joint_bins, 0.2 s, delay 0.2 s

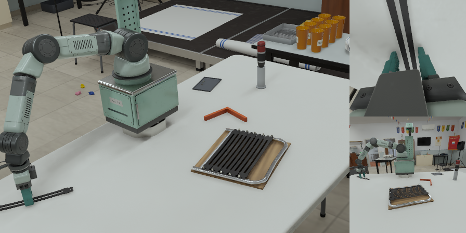R joints 99 71 22 75 -34 40 -126, 39 -603 15, -1 0 -100, 88 -48 0, 42. Camera 1361 -1194 1006, -62 63 -47, 74 67 -8

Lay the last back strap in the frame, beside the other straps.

128 128 128 128 128 128 128 60
